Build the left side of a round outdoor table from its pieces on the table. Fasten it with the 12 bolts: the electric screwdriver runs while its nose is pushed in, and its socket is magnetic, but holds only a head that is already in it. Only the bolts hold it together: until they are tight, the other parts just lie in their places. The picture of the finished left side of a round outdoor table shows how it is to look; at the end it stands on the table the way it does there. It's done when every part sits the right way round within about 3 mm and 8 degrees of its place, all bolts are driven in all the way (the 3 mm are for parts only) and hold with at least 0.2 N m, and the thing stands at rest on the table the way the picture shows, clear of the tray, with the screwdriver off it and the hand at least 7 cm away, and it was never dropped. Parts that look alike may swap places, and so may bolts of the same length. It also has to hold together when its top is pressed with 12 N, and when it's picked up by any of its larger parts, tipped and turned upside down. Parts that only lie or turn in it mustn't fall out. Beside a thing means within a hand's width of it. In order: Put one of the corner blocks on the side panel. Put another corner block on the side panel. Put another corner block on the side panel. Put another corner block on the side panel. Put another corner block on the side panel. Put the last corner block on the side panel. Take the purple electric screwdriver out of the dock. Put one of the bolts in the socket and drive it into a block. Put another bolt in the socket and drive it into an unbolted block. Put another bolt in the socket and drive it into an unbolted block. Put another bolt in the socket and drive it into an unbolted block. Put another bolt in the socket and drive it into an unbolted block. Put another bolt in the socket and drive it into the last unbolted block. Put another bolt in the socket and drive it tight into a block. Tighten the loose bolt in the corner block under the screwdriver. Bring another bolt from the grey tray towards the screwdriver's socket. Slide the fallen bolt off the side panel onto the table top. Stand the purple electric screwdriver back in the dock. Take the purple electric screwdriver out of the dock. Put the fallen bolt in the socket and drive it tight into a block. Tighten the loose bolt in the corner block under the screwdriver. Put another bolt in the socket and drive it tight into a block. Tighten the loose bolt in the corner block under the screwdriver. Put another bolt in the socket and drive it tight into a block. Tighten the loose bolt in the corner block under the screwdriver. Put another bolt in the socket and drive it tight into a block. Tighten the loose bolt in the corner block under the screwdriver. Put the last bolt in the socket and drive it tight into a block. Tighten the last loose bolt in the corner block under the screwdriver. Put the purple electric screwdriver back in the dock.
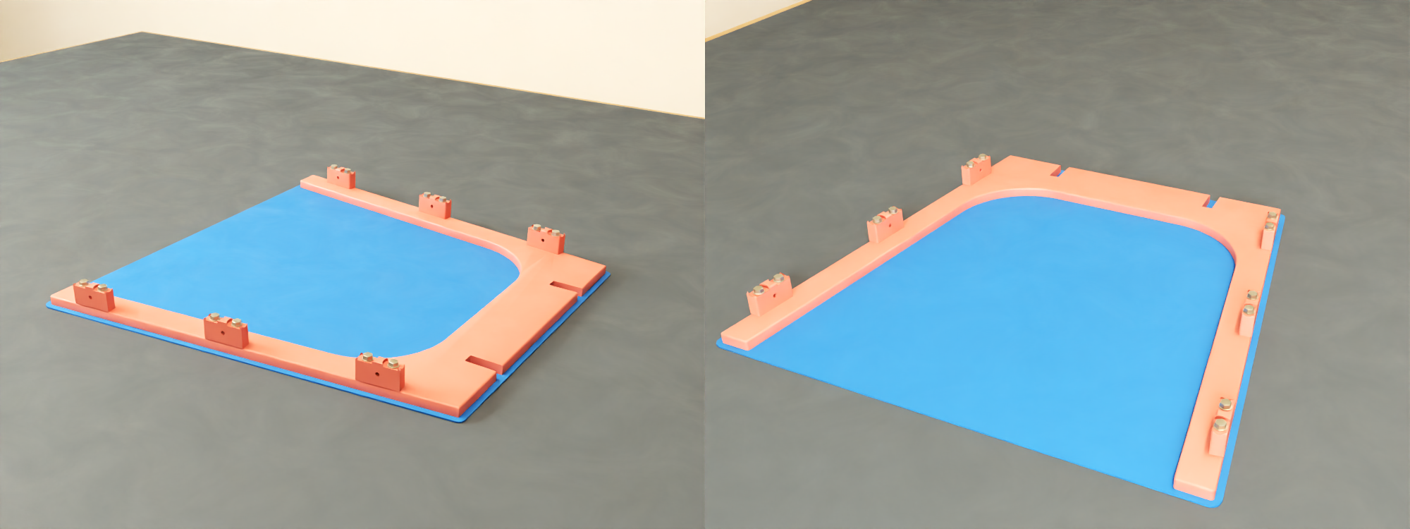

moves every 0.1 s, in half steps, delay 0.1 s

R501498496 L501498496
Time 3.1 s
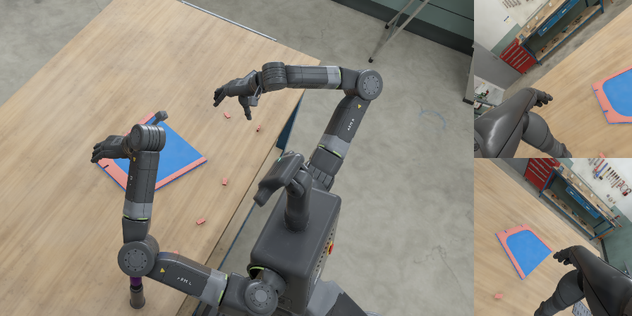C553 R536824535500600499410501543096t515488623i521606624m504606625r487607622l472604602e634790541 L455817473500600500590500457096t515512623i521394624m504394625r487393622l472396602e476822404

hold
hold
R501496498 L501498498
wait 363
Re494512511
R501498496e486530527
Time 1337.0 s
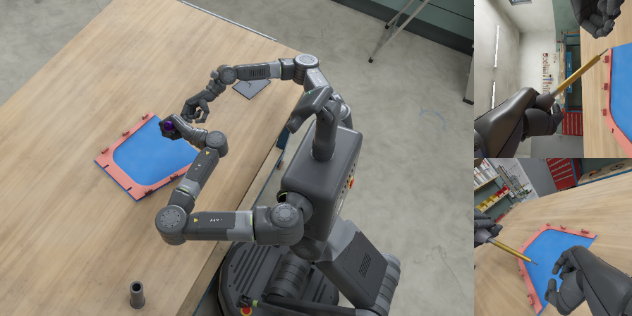C553 R508882567496553415406526521000t518536605i519557606m507543573r490540565l479539559e611850617 L475855531412547490530536412000t535438604i520465571m506466571r491470567l479471565e497849441

R570500591522556479500t501506498i501495499m500500497r500500497l501501497 L395498515470508512500
R570502591521558478500t499495503i498506504m500500502r500500502l500500502 L392500515470508514500e494470501
R569502590521558478500m499500504r500500502l500500502 L389502516470510514500
R567502588521556478500r500501503l500499502 L388502514470510514500r499490483
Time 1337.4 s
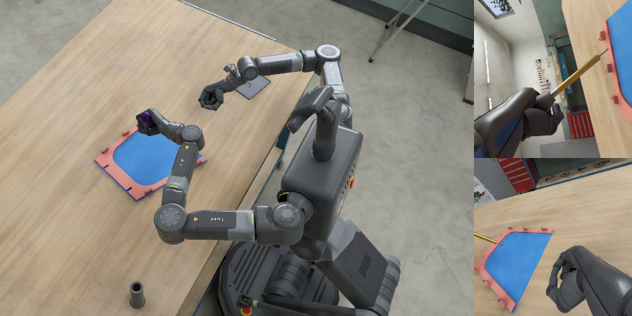C553 R519883583477564427421532553000t518541604i520553605m507543570r490540562l479539556e630840620 L457854534409538486524522406000t535438604i520465571m506466571r492470567l479471565e495843440

R567500588523556478500i500502501r500500502l500500502 L386500516470510514500
R569500587523556478500t500499501 L389500516470510514500e500474531
R567500586522558476500 L391502517470512514500
R565502584522558476500 L399502516471510513500m500491486
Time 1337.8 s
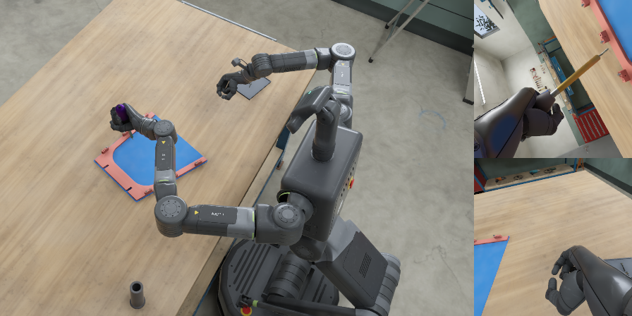C553 R533885605462579452457531585000t517536606i519558608m506543574r490540566l479539559e641836619 L431855537404523484517502401000t535438604i520465571m506466571r491470567l479471565e495838444

R564502583522556476500 L412508513476508511500
R565500584522556476500 L433512510482508509500
R566502587522556476500 L459520506488506506500r498490484
R566506587522558476500e486498504 L482524503
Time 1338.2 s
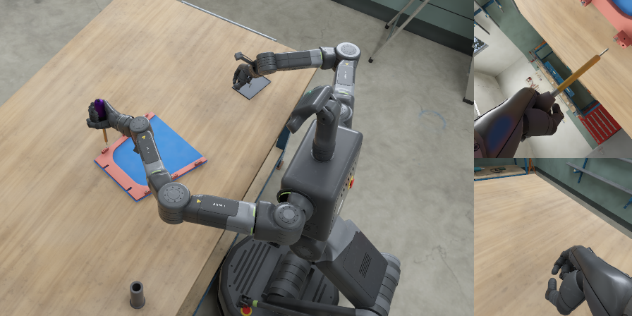C553 R546886623462590480498521598000t517536607i519558608m506543574r490540566l479539560e644835618 L413856541402512486512486402000t535438604i520465571m506466571r491470567l479471565e496836453

R564510586522558476500 L496520502
R558516578521552478500 L500512497e502504507
R548532565517542483500 L501504498
R533544542510528488500
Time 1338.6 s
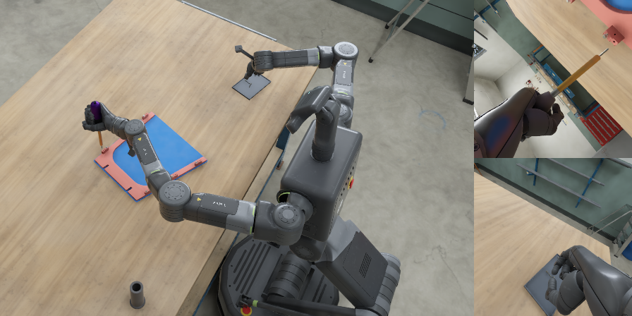C553 R558887640471596504533506594000t517536607i519558608m506543574r490540566l479539560e642835618 L410860541401511487511483402000t535438604i520465571m506466571r491470567l479471565e497838455

R518546520506514492500 L504502498
R505536504
R500524497
R500512497 Lr499490484
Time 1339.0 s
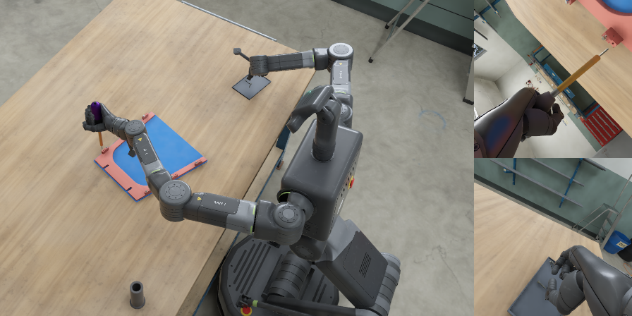C553 R564896648480597514548497588000t517536607i519558608m506543574r490540566l479539560e639837619 L410861542401511487511483402000t535438604i520465571m506466571r491470567l479471565e497838455

R501506496
hold
R500500497
Lm499492486
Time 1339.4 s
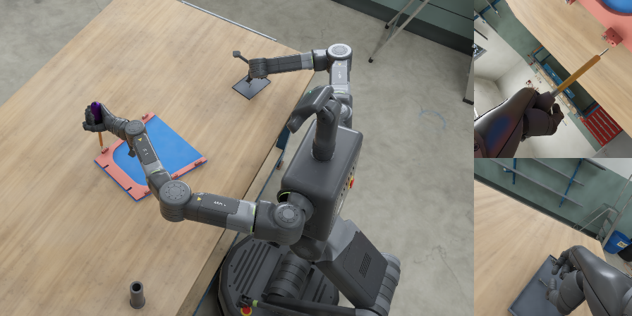C553 R564899648480597514548497588000t517536607i519558608m506543574r490540566l479539560e638838619 L410861541401511487511483402000t535438604i520465571m506466571r491470567l479471565e497838455

hold
R503496497
hold
hold
hold
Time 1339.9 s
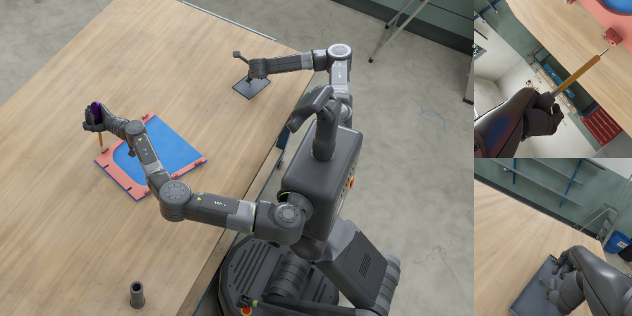C553 R564899648480597514548497588000t517536607i519558608m506543574r490540566l479539560e638838619 L410861541401511487511483402000t535438604i520465571m505466571r491470567l479471565e497838455

hold
hold
hold
hold
hold
Lm500491486
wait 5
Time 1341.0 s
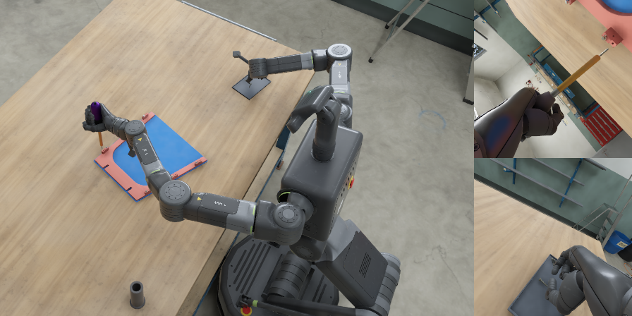C553 R564899648480597514548497588000t517536607i519558608m506543574r490540566l479539560e638838619 L410861541401511487511483402000t535438604i520465571m505466571r491470567l479471565e497838455

hold
hold
hold
Li500491486
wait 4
Li501492486m500492485
hold
L504498495
L508498494502500501500
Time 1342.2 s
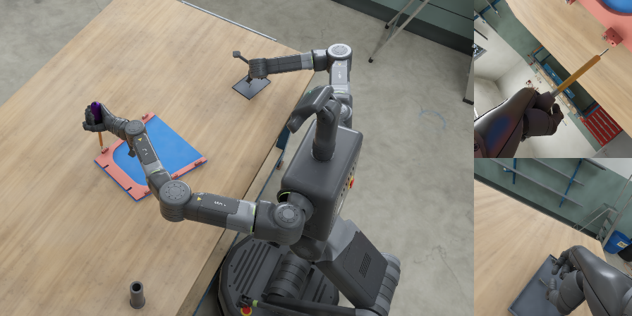C553 R564899648480597514548497588000t517536607i519558608m506543574r490540566l479539560e638838619 L410861541401511487511483402000t535438604i519465571m505466571r491470567l479471565e497838455

L511498493
Li501492486
L505498497
L503502497
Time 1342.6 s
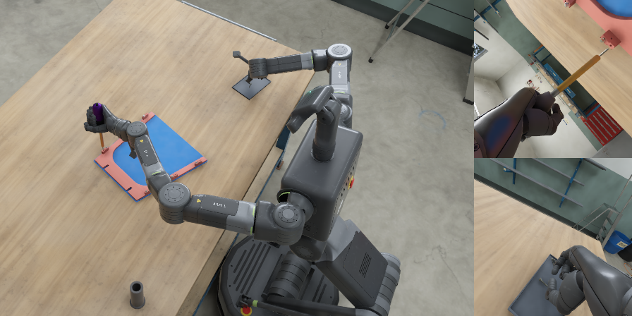C553 R564899648480597514548497588000t517536607i519558608m506543574r490540566l479539560e638838619 L412861541401510487511484402000t535438604i519465571m505466571r491470567l479471565e497839454

L501506498
L501506498i502492486
L501506498
L501504498
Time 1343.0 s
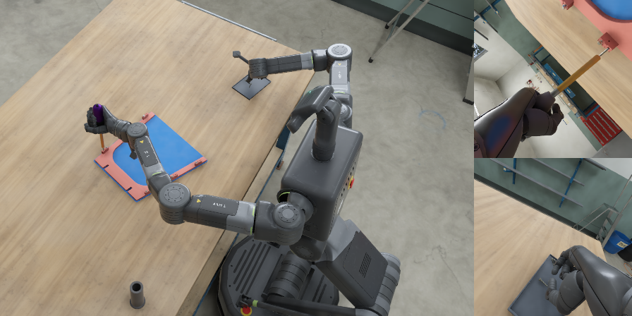C553 R564899648480597514548497588000t517536607i519558608m506543574r490540566l479539560e638838619 L412863541401510487511484402000t535438604i520465571m505466571r491470567l479471565e497840454

L501502498
L503502497
L501502496
L501504496
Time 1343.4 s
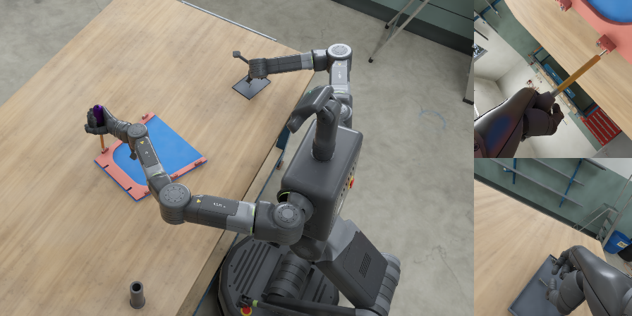C553 R564899648480597514548497588000t517536607i519558608m506543574r490540566l479539560e638838619 L412864541401510487511484402000t536438604i520465571m506466571r491470567l479471565e497841455

L501502496
L503502497
L503502497i501492486
L503504497
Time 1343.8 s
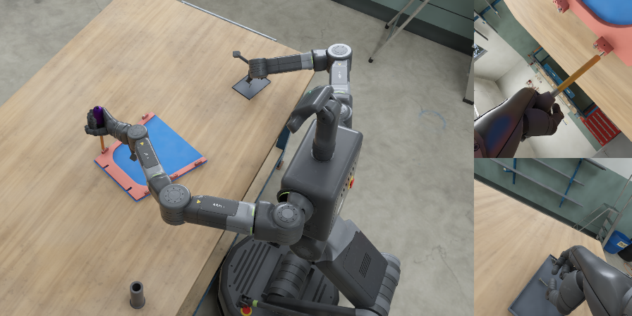C553 R564899648480597514548497588000t517536607i519558608m506543574r490540566l479539560e638838619 L412865541401510487511484402000t536438604i520465571m506466571r491470567l479471565e497842454

L503502497
L503502497
L503502497r500489484
hold
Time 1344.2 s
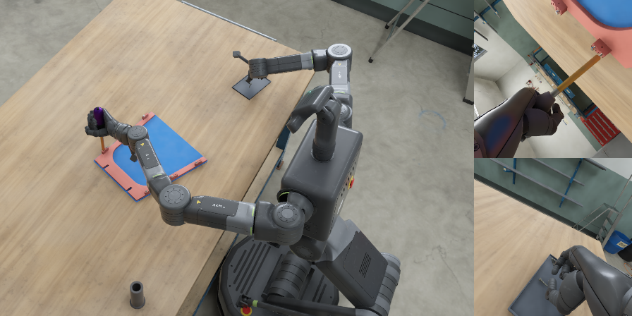C553 R564899648480597514548497588000t517536607i519558608m506543574r490540566l479539560e638838619 L412867541401510487511484402000t535438604i520465571m505466571r491470567l479471565e497843454

L501502498m500491486
L501504498
L503496497r499490484
hold
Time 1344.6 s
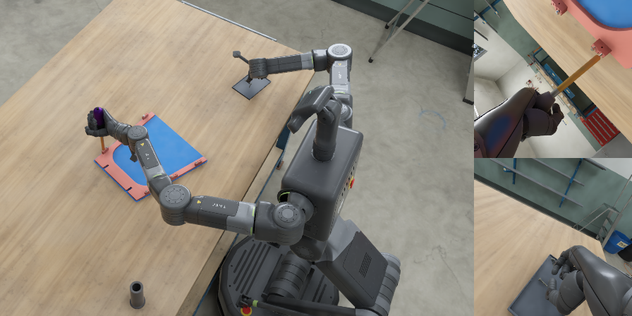C553 R564899648480597514548497588000t517536607i519558608m506543574r490540566l479539560e638838619 L412867541401510487511484402000t535438604i520465571m506466571r492470567l479471565e497843455

hold
hold
hold
Lr498490484l500489482
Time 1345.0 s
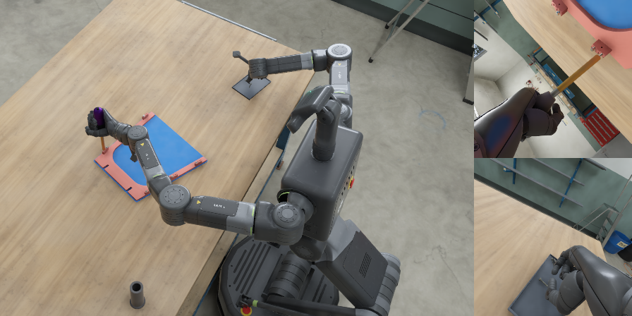C553 R564899648480597514548497588000t517536607i519558608m506543574r490540566l479539560e638838619 L412867541401510487511484402000t535438604i520465571m506466571r492470567l479471565e497843454

hold
hold
L500500497
L500504497500500503500
L500506497i500491486
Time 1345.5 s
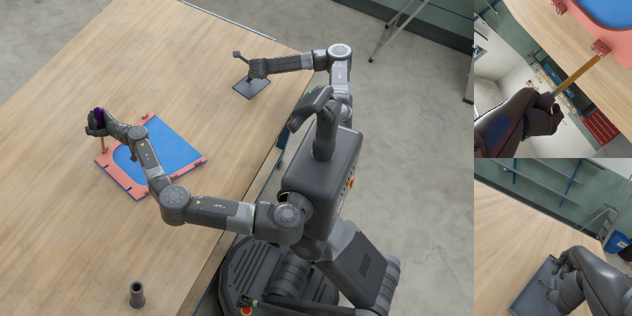C553 R564899648480597514548497588000t517536607i519558608m506543574r490540566l479539560e638838619 L412867541401510487511484402000t535438604i520465571m506466571r491470567l479471565e497843454

L501510496
L500510497
Ll499490482
L498508496
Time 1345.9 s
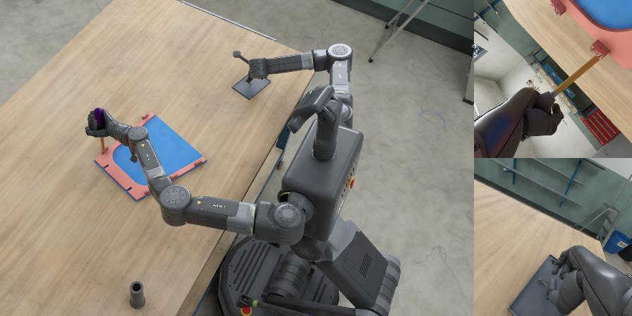C553 R564899648480597514548497588000t517536607i519558608m506543574r490540566l479539560e638838619 L412867541401509487511484402000t535438604i519465571m505466571r491470567l479471565e497843455

Li501492486
hold
L499506494499500504500
Lr499489484
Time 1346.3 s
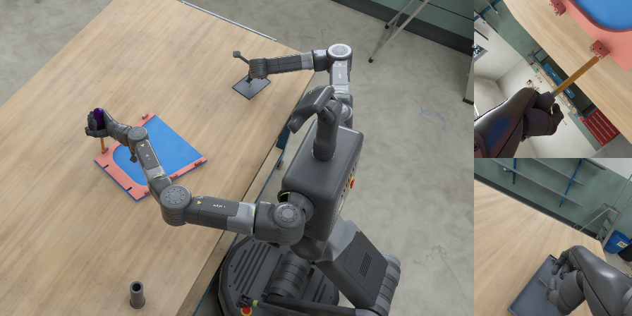C553 R564899648480597514548497588000t517536607i519558608m506543574r490540566l479539560e638838619 L412868541401510487511484402000t535438604i519465571m505466571r491470567l479472565e497844455

L502506494i502492486
hold
hold
L503504497
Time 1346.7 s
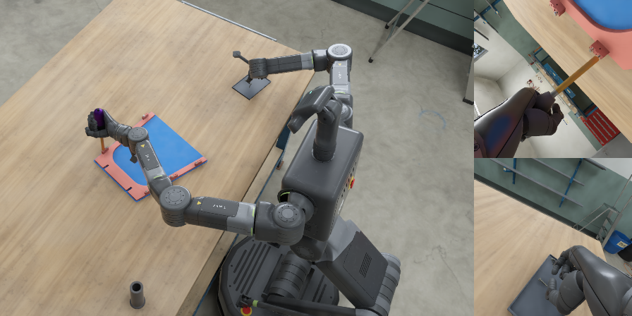C553 R564899648480597514548497588000t517536607i519558608m506543574r490540566l479539560e638838619 L412868541401509487511485402000t535438604i520465571m505466571r491470567l479472565e497844454

hold
Lr499489484
hold
L500506497
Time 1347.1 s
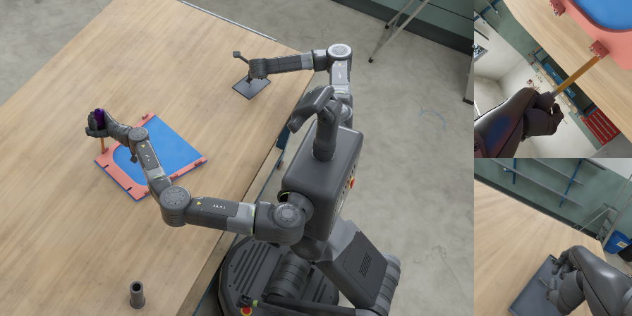C553 R564899648480597514548497588000t517536607i519558608m506543574r490540566l479539560e638838619 L412868541401509487511485402000t535438604i520465571m506466571r491470567l479472565e497844454

L498506499
hold
hold
hold
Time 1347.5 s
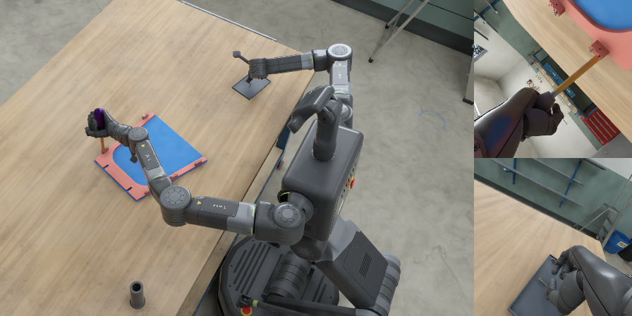C553 R564899648480597514548497588000t517536607i519558608m506543574r490540566l479539560e638838619 L412868541401509487511484402000t535438604i520465571m506466571r491470567l479472565e497844455

L498504496
hold
L499504494
hold
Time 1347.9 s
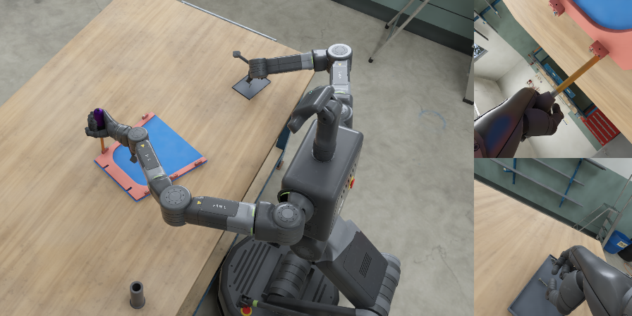C553 R564899648480597514548497588000t517536607i519558608m506543574r490540566l479539560e638838619 L412868541401509487511484402000t535438604i520465571m506466571r491470567l479472565e497844455

L501504496
Li501491486
hold
hold
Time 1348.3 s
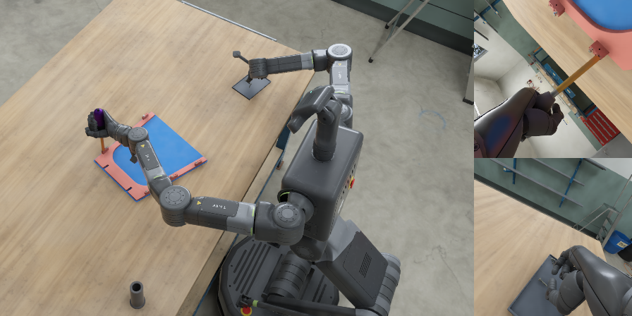C553 R564899648480597514548497588000t517536607i519558608m506543574r490540566l479539560e638838619 L412868541401509487511484402000t535438604i520465571m506466571r491470567l479472565e497844455

hold
L499502494499500502500
Ll500489482
hold
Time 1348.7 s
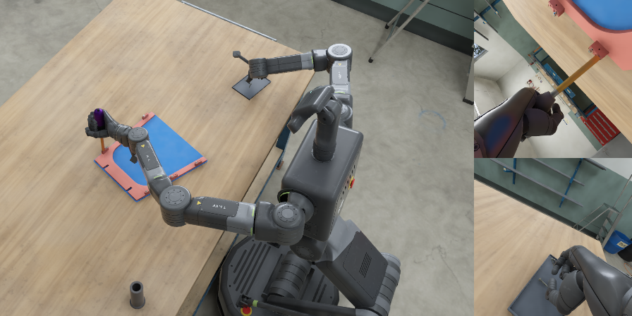C553 R564899648480597514548497588000t517536607i519558608m506543574r490540566l479539560e638838619 L412868541401509487511484402000t535438604i520465571m506466571r491470567l479472565e497844455

hold
L501504496
hold
hold
hold
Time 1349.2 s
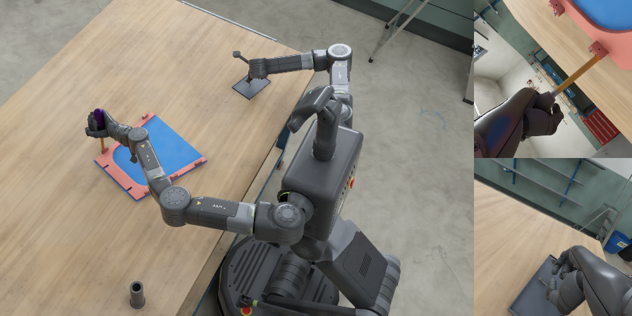C553 R564899648480597514548497588000t517536607i519558608m506543574r490540566l479539560e638838619 L412868541401509487511484402000t535438604i520465571m506466571r491470567l479471565e497844454

hold
hold
hold
L499506494
L499508494
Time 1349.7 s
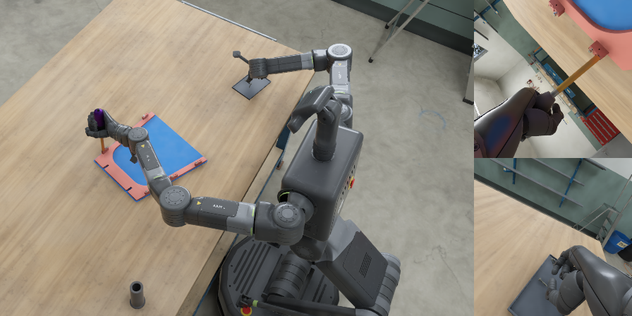C553 R564899648480597514548497588000t517536607i519558608m506543574r490540566l479539560e638838619 L412868541401509487511484402000t535438604i520465571m506466571r491470567l479471565e497844454

L499508494
L498508496l499490483
hold
hold
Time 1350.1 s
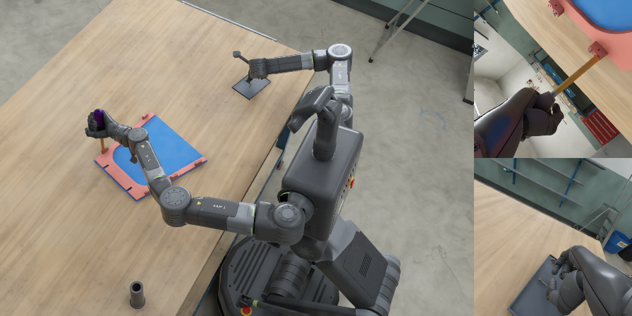C553 R564899648480597514548497588000t517536607i519558608m506543574r490540566l479539560e638838619 L412868541401509487511485402000t535438604i520465571m506466571r491470567l479471565e497844455

hold
hold
hold
L501506496
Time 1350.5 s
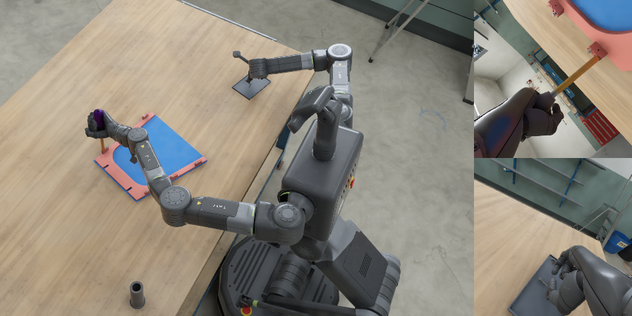C553 R564899648480597514548497588000t517536607i519558608m506543574r490540566l479539560e638838619 L412869541401510487511485402000t535438604i520465571m506466571r491470567l479472565e497844455

Lm499492485
L499508494
hold
hold
